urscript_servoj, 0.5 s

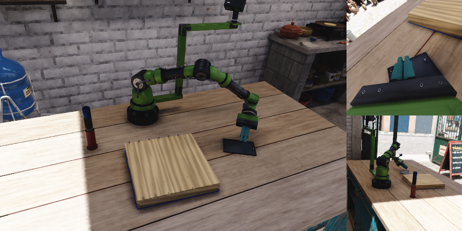R joints -44 65 30 68 -119 114 -79, 406 347 55, 64 -57 -52, -70 -72 -6, 6. Camera 1088 -319 751, -76 35 -55, 39 92 5
servoj([-0.7691, 1.1292, 0.5235, 1.1954, -2.0690, 1.9913, -1.3714])
rq_move(239)

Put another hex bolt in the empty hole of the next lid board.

servoj([-0.3160, 0.9005, 0.7755, 1.5502, -1.8696, 1.8781, -1.0128])
rq_move(255)
